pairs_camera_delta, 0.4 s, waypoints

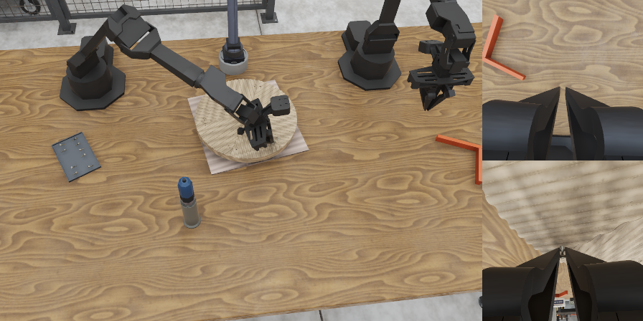R 88 -60 1145, 52 41 75, -10 -84 53, 6. L 487 -144 1047, -1 62 78, -99 8 -7, 6. Camera 1744, 2 -55 -84

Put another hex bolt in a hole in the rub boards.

R: position x=+1 y=+1 z=+2 rotation rx=+0.4 ry=+0.1 rz=+0.0 grip=-6 | L: position x=+0 y=+0 z=+0 grip=+1
